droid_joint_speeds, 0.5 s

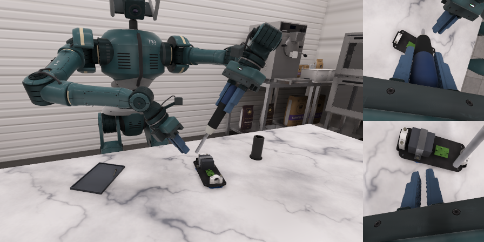R joints 67 23 -81 88 -102 52 -44, 505 50 83, 16 60 -78, 94 14 30, 10. L joints 88 27 -74 56 -73 95 -53, 577 139 238, -14 -44 -89, -98 -5 18, 31. Torso joints 356. Base. Camera 1051 -213 373, -86 40 -31, 41 91 4

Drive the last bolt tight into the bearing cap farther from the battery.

[0.20, 0.28, -0.21, 0.31, 0.03, 0.37, -1.04, 0.91, -0.23, 0.13, 0.18, 0.05, 0.20, 0.00, -0.78, 0.99, 0.000, 0.000, 0.000, 0.000]
